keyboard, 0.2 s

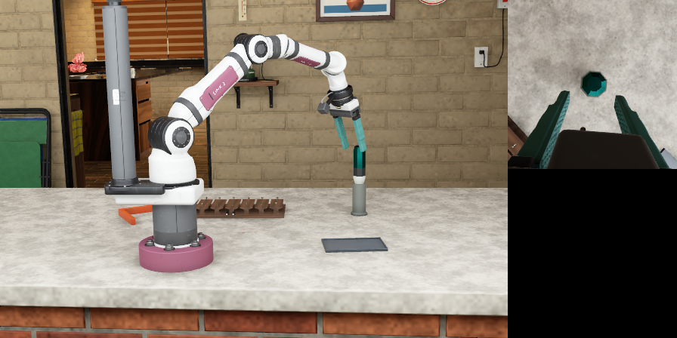R 275 284 1867, 26 94 22, 63 0 -78, 55. Camera 487, 0 18 98, 100 2 0

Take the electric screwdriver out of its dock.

> d8 f23 w6
